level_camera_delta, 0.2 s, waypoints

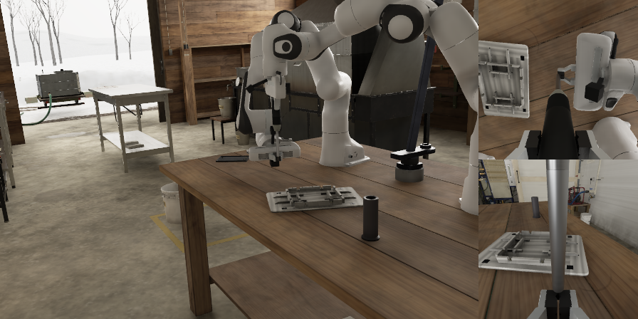R 119 422 1683, 13 12 -98, -99 0 -13, 2. L 119 221 1673, -3 100 -1, -12 1 99, 31. Camera 523, -2 24 97, 100 6 0

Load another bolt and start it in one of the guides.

R500499500500500500499 L500496500500501500469
